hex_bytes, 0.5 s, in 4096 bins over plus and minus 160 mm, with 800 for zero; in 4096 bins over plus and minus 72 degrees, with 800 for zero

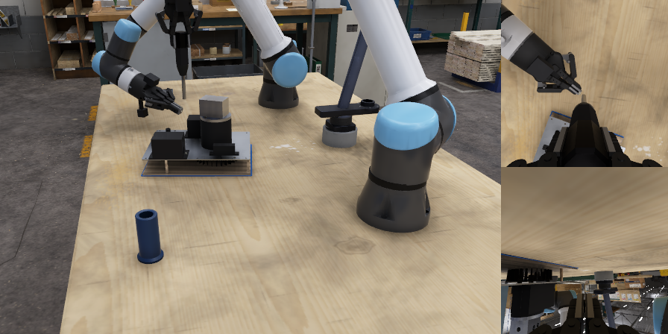R -235 435 1400, 84 42 -35, 40 -5 92, 2. L -201 227 1392, 1 100 1, 93 -1 37, 34. Camera 510, 0 41 91, 100 0 0

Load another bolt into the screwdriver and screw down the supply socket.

7E27B28347F37E97CDFFF7FD7E38EC8008007FFB82
